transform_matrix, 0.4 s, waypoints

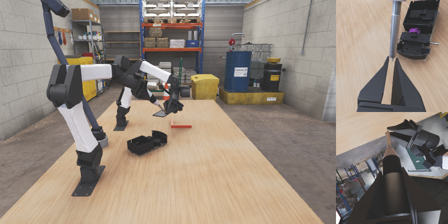R 267 13 259, 81 42 -41, -33 90 29, 36. L 366 86 158, -11 -79 -60, -73 47 -49, 12. Camera 368 -1014 498, 0 96 -30, 100 -1 -1
right matrix: -0.494 -0.326 0.806 0.267 0.096 0.901 0.424 0.013 -0.864 0.287 -0.414 0.259; gripper: 0.036
left matrix: -0.673 -0.732 -0.106 0.366 -0.385 0.469 -0.795 0.086 0.632 -0.494 -0.597 0.158; gripper: 0.012

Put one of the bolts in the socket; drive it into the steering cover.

right matrix: -0.494 -0.327 0.806 0.267 0.096 0.901 0.424 0.013 -0.864 0.286 -0.413 0.259; gripper: 0.026
left matrix: -0.677 -0.731 -0.088 0.376 -0.393 0.460 -0.796 0.106 0.622 -0.505 -0.598 0.165
